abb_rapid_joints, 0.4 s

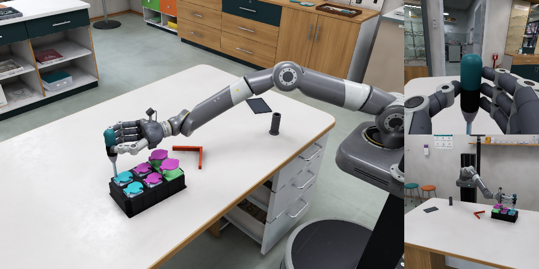R joints -26 70 25 57 104 45 -71, 711 705 227, 30 95 2, 95 -30 0, 30, tips 0 -29 176, 30 23 178, 0 24 178, -30 24 178. Torso joints 679. Base. Camera -129 1197 915, 55 -61 -57, -74 -67 1
MoveAbsJ [-26.4,70.4,24.5,56.6,104.3,45.0,-71.4], vmax, fine, tool0;
g_MoveTo 29.6;
Set_thumb [0.0,-29.0,175.6];
Set_index [30.3,23.4,178.0];
Set_middle [0.0,24.0,177.6];
Set_ring [-30.3,24.2,177.5];
Set_torso [678.7];
Set_base [0.0,0.0,0.0];

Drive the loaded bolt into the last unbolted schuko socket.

MoveAbsJ [-25.8,71.1,25.8,56.4,103.4,44.0,-71.3], vmax, fine, tool0;
g_MoveTo 14.7;
Set_thumb [0.0,-4.1,166.6];
Set_index [30.3,8.8,173.1];
Set_middle [0.0,12.8,174.4];
Set_ring [-30.3,10.8,172.8];
Set_torso [677.8];
